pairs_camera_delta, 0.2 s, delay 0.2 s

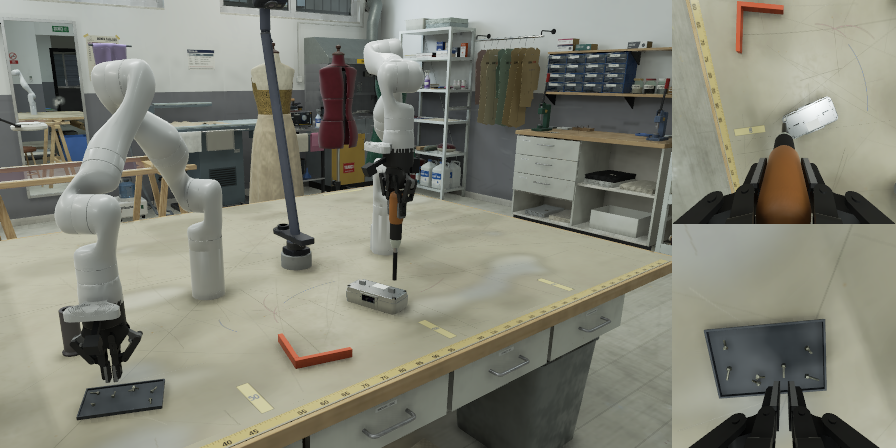R -431 278 1027, 0 95 30, -99 5 -15, 8. L 150 -43 1326, 0 97 25, -46 -22 86, 36. Camera 599, 0 -96 -27

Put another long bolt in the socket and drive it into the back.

R: position x=+0 y=+7 z=+2 rotation rx=-0.1 ry=-0.1 rz=+0.0 grip=+1 | L: position x=+0 y=-1 z=+0 grip=-16
